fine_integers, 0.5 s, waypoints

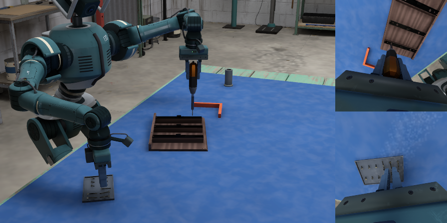R 568 -411 45, 1 1 -100, 80 -60 0, 8. L 469 199 212, -2 1 -100, -76 -65 1, 32. Base. Camera 1478 -1224 747, -58 73 -37, 78 62 -1
56770,-41051,4532,-28076,-14038,-127,800,46853,19932,21172,28556,-13045,-263,3159,0,0,0

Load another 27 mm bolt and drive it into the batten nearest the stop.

56785,-41046,3625,-28079,-14040,8,900,46881,19887,20948,28556,-13046,-257,10,11,10,4
